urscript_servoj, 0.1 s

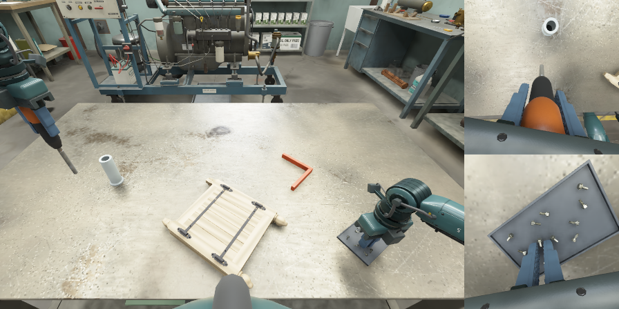R joints 27 63 -47 98 -117 78 17, 399 -373 15, 0 1 -100, 19 -98 -1, 8. L joints 100 54 -91 62 -88 99 -8, 540 450 297, 0 0 -100, -27 -96 0, 37. Torso joints 411. Base. Head 0 41. Camera 114 1 587, 75 0 -66, 0 -100 0
servoj([0.4762, 1.0912, -0.8272, 1.7184, -2.0382, 1.3605, 0.3023]) # right
rq_move(236) # right
servoj([1.7401, 0.9498, -1.5852, 1.0824, -1.5432, 1.7268, -0.1358]) # left
rq_move(169) # left
set_torso([0.411])
set_base([0.000, 0.000, 0.0000])
set_head([0.0002, 0.7158])

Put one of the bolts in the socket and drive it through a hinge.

servoj([0.4746, 1.0930, -0.8265, 1.7205, -2.0380, 1.3575, 0.3041]) # right
rq_move(234) # right
servoj([1.7423, 0.9494, -1.5846, 1.0828, -1.5432, 1.7293, -0.1349]) # left
rq_move(192) # left
